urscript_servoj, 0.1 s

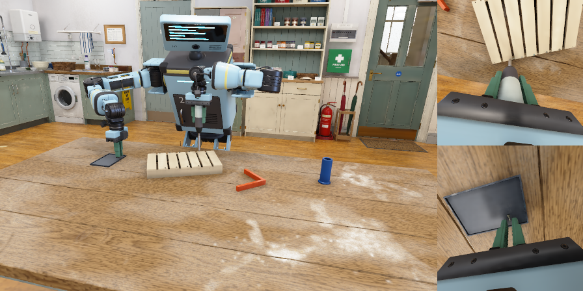R joints 107 52 -95 107 79 -79 -33, 479 -265 25, -1 0 -100, -100 1 1, 10. L joints 124 32 -86 124 98 -93 93, 379 98 193, -1 0 -100, 1 -100 0, 35. Torso joints 380. Base. Camera 1623 489 491, -93 -22 -31, -24 97 2
servoj([1.8625, 0.9153, -1.6533, 1.8744, 1.3709, -1.3749, -0.5721]) # right
rq_move(231) # right
servoj([2.1646, 0.5628, -1.4951, 2.1723, 1.7071, -1.6297, 1.6317]) # left
rq_move(173) # left
set_torso([0.380])
set_base([0.000, 0.000, 0.0000])

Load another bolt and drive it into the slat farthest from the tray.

servoj([1.8487, 0.9115, -1.6564, 1.8664, 1.3580, -1.3623, -0.5727]) # right
servoj([2.1604, 0.5611, -1.4975, 2.1737, 1.7019, -1.6274, 1.6336]) # left
rq_move(196) # left
